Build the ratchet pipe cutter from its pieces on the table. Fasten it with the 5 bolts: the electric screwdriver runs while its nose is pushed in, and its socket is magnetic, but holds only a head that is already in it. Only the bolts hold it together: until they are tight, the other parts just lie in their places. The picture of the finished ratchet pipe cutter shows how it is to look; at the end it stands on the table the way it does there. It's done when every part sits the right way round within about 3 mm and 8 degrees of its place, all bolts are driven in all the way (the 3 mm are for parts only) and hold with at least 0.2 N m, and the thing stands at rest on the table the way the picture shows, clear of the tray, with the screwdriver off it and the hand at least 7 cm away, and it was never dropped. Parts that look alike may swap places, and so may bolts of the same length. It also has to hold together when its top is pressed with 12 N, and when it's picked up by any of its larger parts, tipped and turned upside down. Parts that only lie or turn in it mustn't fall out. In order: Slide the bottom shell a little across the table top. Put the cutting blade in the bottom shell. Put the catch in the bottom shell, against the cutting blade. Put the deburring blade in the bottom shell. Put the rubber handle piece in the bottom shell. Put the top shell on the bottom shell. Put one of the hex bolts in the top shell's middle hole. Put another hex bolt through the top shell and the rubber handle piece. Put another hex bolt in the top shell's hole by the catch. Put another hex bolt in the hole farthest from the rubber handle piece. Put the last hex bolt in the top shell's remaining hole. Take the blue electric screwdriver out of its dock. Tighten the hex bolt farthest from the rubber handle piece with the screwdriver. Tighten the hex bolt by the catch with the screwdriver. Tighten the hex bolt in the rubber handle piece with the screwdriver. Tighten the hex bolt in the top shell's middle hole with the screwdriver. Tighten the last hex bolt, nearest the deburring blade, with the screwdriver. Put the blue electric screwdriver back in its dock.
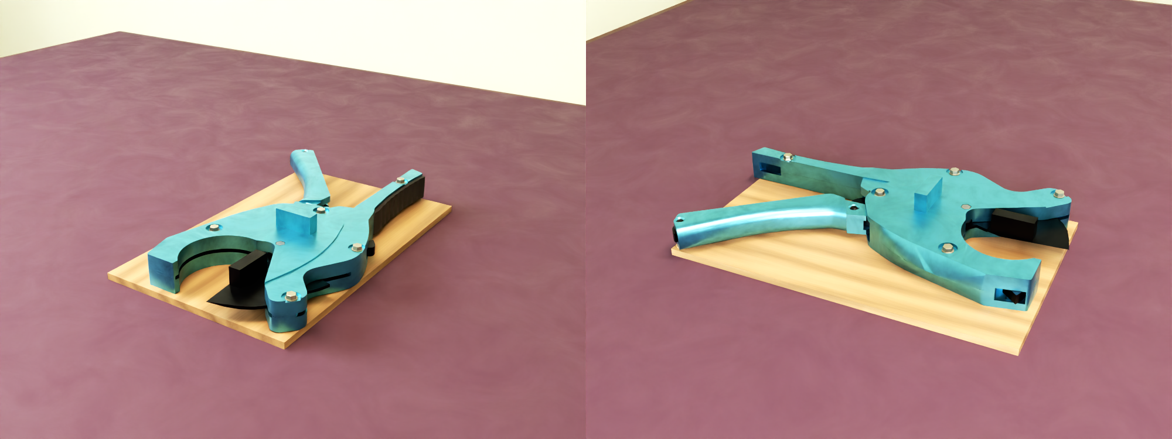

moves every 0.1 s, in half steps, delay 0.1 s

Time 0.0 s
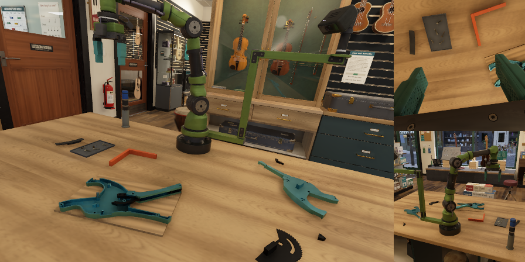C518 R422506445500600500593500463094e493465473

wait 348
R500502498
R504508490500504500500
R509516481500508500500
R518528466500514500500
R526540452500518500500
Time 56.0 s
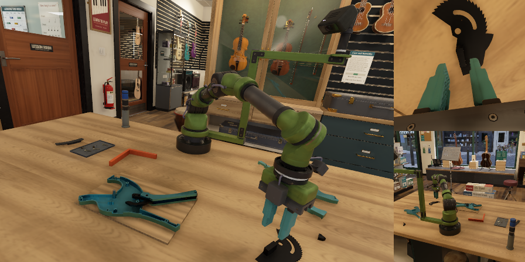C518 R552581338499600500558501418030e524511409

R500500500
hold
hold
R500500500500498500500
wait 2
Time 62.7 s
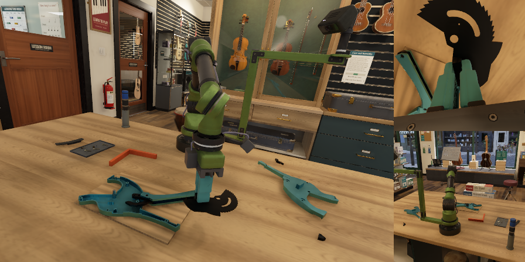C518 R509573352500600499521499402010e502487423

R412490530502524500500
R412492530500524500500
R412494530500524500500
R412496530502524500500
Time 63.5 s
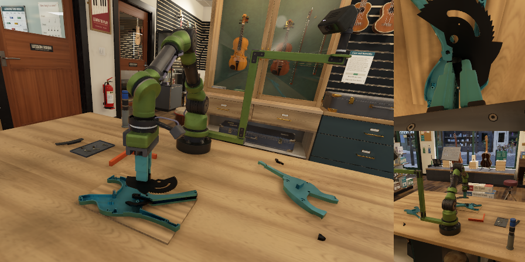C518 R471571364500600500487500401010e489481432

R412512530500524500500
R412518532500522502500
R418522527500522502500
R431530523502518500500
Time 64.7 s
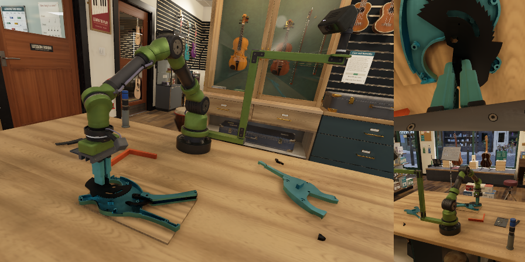C518 R442584374500600501461501408010e477487431

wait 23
R500500498498500500500e493500505
R500504500496500501500
R500508502493502503500
R502512500491502503500
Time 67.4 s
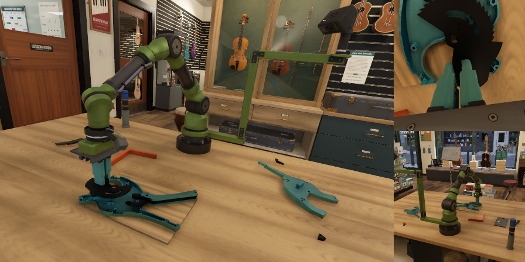C518 R442584374499600500461500408010e476487432

R502512500489500502500
R500512502489500504500
R500510502489500504500
R500508500493500503500
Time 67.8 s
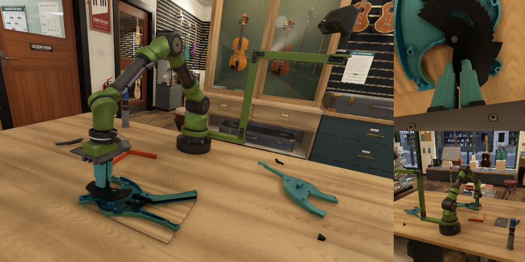C518 R442587374497600493461492408010e476485434

R500506500496500501500
R500504500
R500502500
R500500498
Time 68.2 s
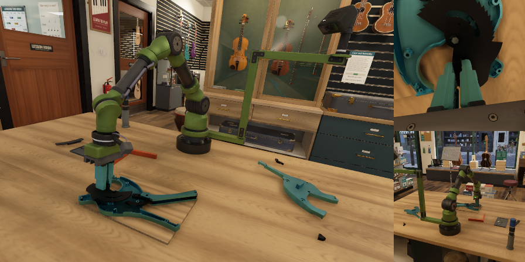C518 R442588374495599489461488409010e476485434

R500500498
R500500498502500500500
R500500498502500498500
R500502498505500497500
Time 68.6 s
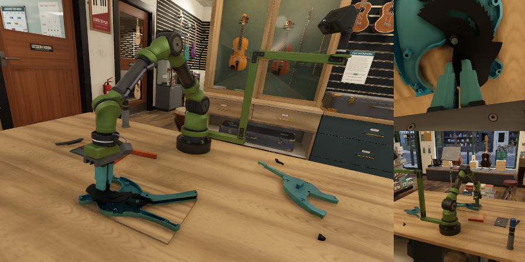C518 R442589374495599490461489409010e476485434

R500502500509500495500
R500502500511500496500
R500502500509500495500
R500504500509500497500
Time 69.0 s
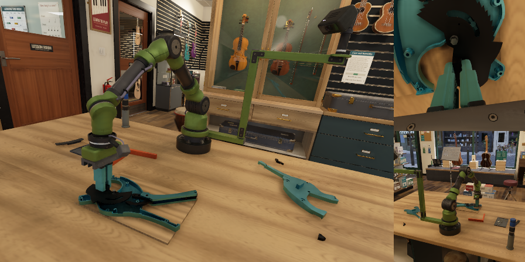C518 R442589374498600497461496408010e475487432

R500502500507500497500
hold
hold
R500500500
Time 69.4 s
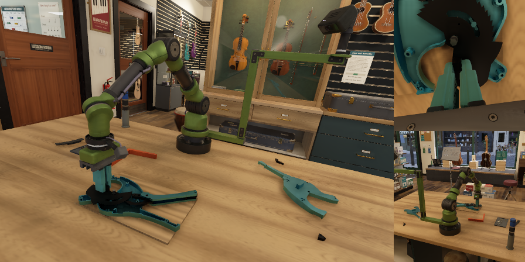C518 R442590374500600500461500408010e475489430

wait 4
R500500500500500500514
R500500500500500500512
hold
hold
hold
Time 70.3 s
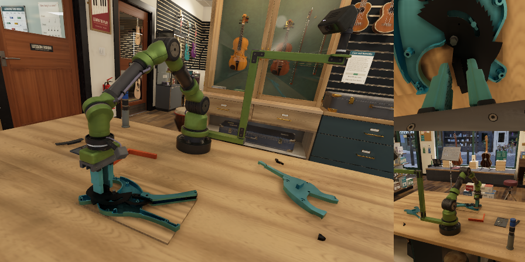C518 R442590374500600500461500408024e475489430

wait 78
R500498500
R500490500
R504480503500496500500
R511472506500490500500
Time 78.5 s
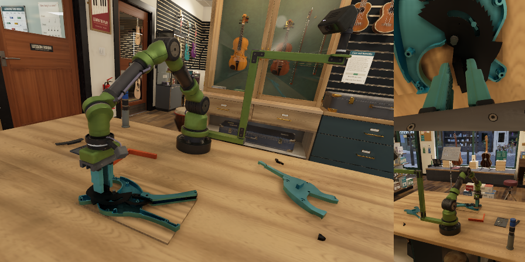C518 R442589374500600500461500408022e475489430

R526466514500478500500
R541466523500462500500
R556468530500448500500
R567474536500440500500
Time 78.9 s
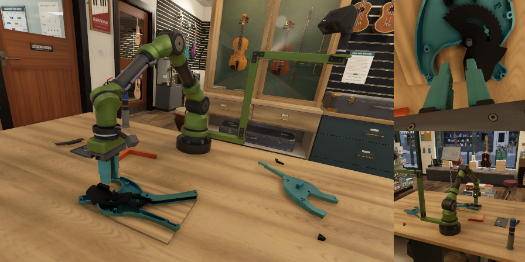C518 R448582377500600500476500403022e478483435

R575478539500434500500
R575482539500432500500
R575486539500432498500
R574488541502432498500
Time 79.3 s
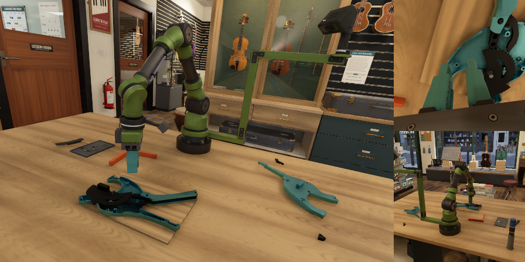C518 R463577385499600499523500403022e485475444

R576488541500432500500
R578490542500432500500
R576490541500432498500
R576492541502434498500
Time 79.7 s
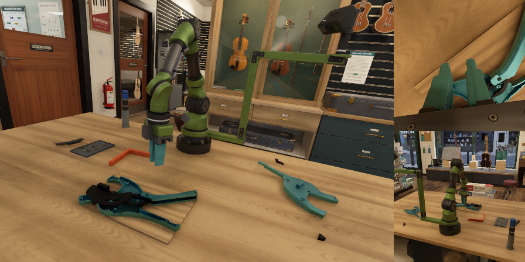C518 R479575394499600499567500426022e492469454

R574492541500434500500
R574492541500432500500
R574494541500432500500
R574496541500432500500
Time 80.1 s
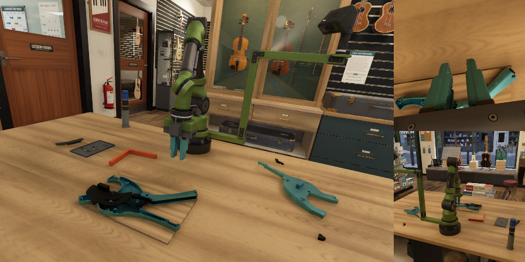C518 R495573403500600499595500468022e499466462

R574496541500432498500
R573496539502432498500
R575498539502432500500
R576498541500432500500
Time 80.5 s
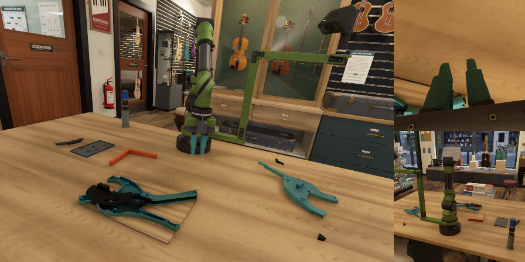C518 R512572413500600499597500524022e507464472

R576496541500432500500
R574498541500432500500
R574500541500434498504
R574500541500434498500
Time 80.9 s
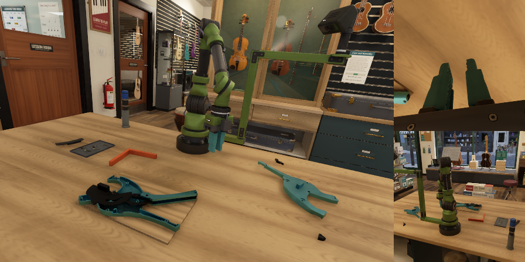C518 R526572420500600499577501563022e511464478

R575500539500432500500
R575504539500432500500
R575504539500432500500
R575502539500432500500
